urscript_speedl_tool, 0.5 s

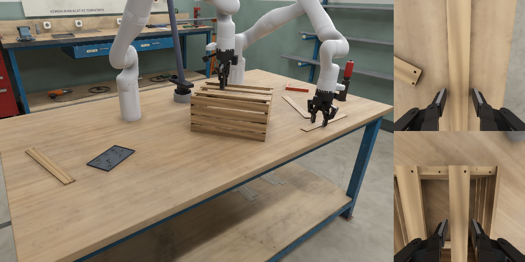R 117 352 1193, 0 100 0, 31 0 95, 43. L 543 509 1146, 0 100 0, 56 0 -83, 48. Camera 534, 0 44 90, 100 0 0

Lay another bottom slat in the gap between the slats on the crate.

speedl(in_tool([0.000, 0.000, 0.000, 0.00, 0.00, 0.00]), a=5) # right
rq_move(128) # right
speedl(in_tool([0.000, 0.000, 0.000, 0.00, 0.00, 0.00]), a=5) # left
rq_move(187) # left
